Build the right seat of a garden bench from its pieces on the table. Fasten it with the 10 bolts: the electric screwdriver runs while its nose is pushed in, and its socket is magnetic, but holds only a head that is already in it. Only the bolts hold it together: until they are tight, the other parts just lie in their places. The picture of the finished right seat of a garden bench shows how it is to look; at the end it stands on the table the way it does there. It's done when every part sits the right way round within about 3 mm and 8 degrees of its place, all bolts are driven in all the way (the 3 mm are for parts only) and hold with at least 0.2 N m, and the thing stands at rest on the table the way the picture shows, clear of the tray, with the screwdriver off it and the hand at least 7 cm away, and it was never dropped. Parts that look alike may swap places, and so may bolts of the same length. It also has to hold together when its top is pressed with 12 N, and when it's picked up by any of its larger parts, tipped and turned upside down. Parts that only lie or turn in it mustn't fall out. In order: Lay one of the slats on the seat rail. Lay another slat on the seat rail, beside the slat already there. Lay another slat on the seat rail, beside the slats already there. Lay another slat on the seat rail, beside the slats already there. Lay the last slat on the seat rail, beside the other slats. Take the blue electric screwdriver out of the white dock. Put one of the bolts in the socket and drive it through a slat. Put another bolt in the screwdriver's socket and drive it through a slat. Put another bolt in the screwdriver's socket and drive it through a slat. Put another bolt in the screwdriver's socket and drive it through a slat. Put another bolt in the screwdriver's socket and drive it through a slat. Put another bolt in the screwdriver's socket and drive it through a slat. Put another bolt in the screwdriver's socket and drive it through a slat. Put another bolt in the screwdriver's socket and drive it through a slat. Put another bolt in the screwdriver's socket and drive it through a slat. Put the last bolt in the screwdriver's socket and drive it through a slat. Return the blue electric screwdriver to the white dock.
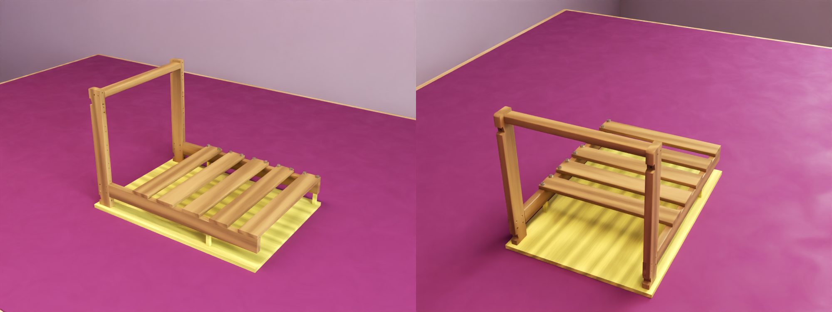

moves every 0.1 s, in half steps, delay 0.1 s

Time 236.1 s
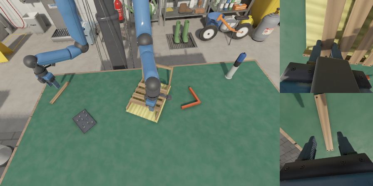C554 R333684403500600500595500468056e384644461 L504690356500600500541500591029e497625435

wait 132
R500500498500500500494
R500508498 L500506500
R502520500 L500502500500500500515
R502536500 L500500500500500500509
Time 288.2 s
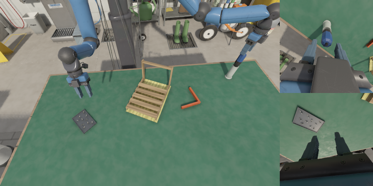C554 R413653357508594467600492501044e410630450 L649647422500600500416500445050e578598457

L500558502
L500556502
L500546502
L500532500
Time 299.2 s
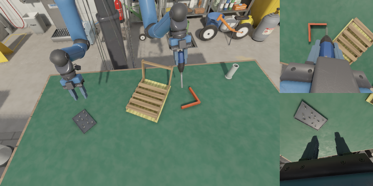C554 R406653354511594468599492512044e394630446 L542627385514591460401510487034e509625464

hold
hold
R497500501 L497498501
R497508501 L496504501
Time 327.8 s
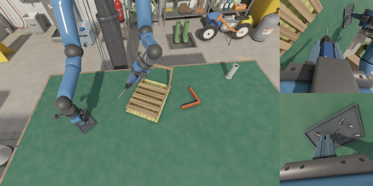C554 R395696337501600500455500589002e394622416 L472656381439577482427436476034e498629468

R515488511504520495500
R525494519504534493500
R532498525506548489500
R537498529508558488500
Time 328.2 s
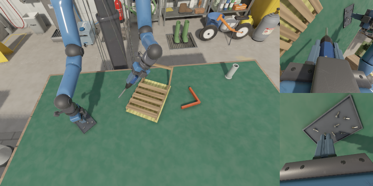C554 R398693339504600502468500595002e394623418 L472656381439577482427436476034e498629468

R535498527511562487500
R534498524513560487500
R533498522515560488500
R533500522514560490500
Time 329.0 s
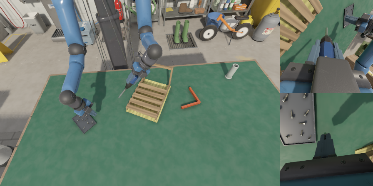C554 R413693350525596508554479581002e395626425 L472656381439577482427436476034e498629468

R529498520524558491500
R529498520526558492500
R529498520528558493500
R527498520528556493500
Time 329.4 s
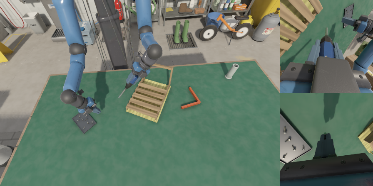C554 R420692354535593512582463544002e395627427 L472656381439577482427436476034e498629468

R527496520530556493500
R527496520531554496500
R527496520533554496500
R526496522535554495500
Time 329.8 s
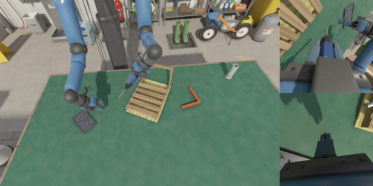C554 R426691359545588515589455498002e395628429 L472656381439577482427436476034e498629468

R528496522535552495500
R530496523537550496500
R530496523539550496500
R530496523539550498500
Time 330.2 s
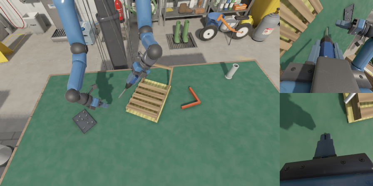C554 R432691363555582519577460451002e395629431 L472656381439577482427436476034e498629468

R532496524540548499500
R533496526543546498500
R535496527543544498500
R534496524539538498500
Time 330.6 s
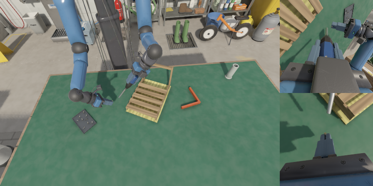C554 R439690368563574522552480417002e395629434 L472656381439577482427436476034e498629468

R527496520528528499500
R516498514517516499500
hold
R502498501500502500500
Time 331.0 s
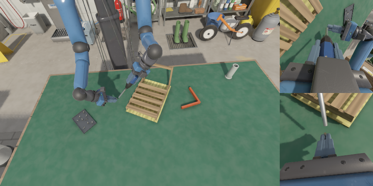C554 R445689373568569524533500405002e396630436 L472656381439577482427436476034e498629468

hold
hold
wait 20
L497498501
L491502501
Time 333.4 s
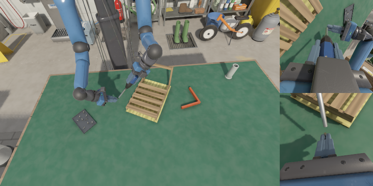C554 R445689373569569523532500405002e396630437 L472656381439577482427436476034e498629468

L485506501
L485506501
L489504502
hold
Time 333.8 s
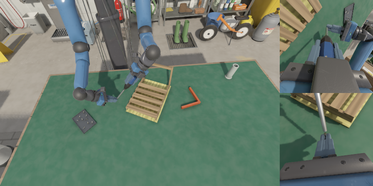C554 R445689373569569523532500405002e396630437 L470657381439577482427436476034e498630469

hold
hold
L500498500
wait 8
L498500499
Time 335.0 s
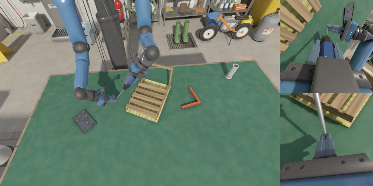C554 R445689373569569523532500405002e396630437 L469658381439577482427436476034e498630469

L496502499
L496504501
L494506500
L492508499
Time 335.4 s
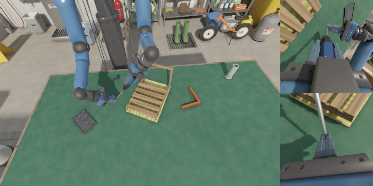C554 R445690373568569523532500405002e396630437 L468658380439577482427436476034e497630469

L492508499
hold
L496502501
L501496503
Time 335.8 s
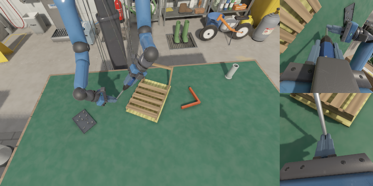C554 R445690373568570523532501405002e396630437 L468659380439577482427436476034e497630469

R502494501 L503492503
hold
hold
hold
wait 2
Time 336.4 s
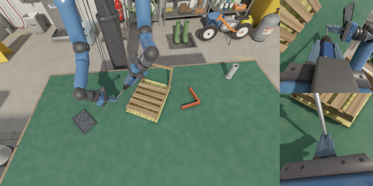C554 R445689373568569523532500405002e396630437 L468658380439577481427436476034e497630469

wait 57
R499500502500500500507
hold
hold
R500500500
hold
R498496499
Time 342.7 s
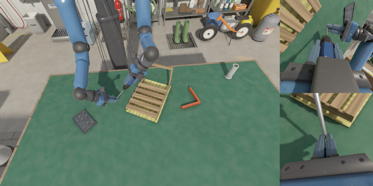C554 R445689373568569523532500405008e396630437 L468658381439577482427436476034e497630469

R492490499500500500503
R485484495498496499500 L505494497501500498500
R478484490492492499500 L513490494501500496500
R475488485479482499500 L526480486503500492500
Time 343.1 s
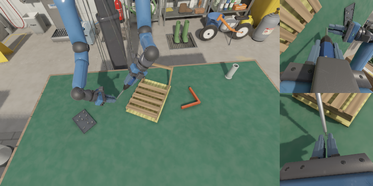C554 R443687372568569524534499406011e395630436 L469658380440578482426437476034e497630469

R472496482468468500500 L541468478503502486500
R472500476461460497500 L557458469505502479500
R474502476458456499500 L566454461508502471500
R475502479460454499500 L572454457507502467500
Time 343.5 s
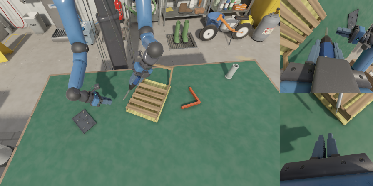C554 R437686367564574522555476420011e395629434 L479651374451586486418449474033e499626460

R475502481460454499500 L577458454504500463500
R477502482462454500500 L581468454503500461500
R477500482462452500500 L584478452503500461500
R477500482462452500500 L586488451506502464500
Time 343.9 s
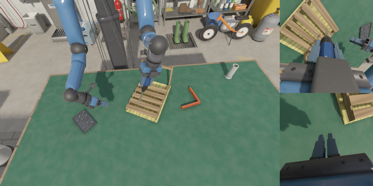C554 R432687363557580520578456455011e394629431 L497643364477597490407475473034e501618445

R478502484463452502500 L583494454515504469500
R480502483465450503500 L570500460517502476500
R480502483468448502500 L555504470512502483500
R480500485468448502500 L533508484508502490500
